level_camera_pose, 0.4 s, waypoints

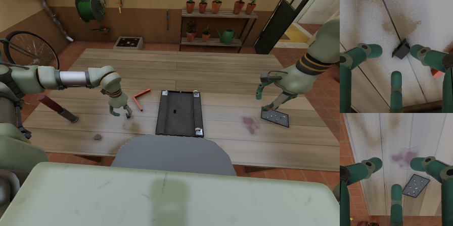R 369 343 263, 0 100 0, 54 0 84, 46, tips 0 -31 147, 26 16 147, -27 16 147. L -264 545 351, -8 100 -4, -5 3 100, 45, tips 0 31 147, 27 -16 147, -26 -15 146. Base. Camera 1363, 0 85 53, 100 0 0
R592586316500600500554500584046t500500500i500500500m500500500 L434636338492600496495503600045t500500500i500500500m500500500 B500500500

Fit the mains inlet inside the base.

Rt500501500i499500500m500499500 L433637337500600499510501600045t500499500
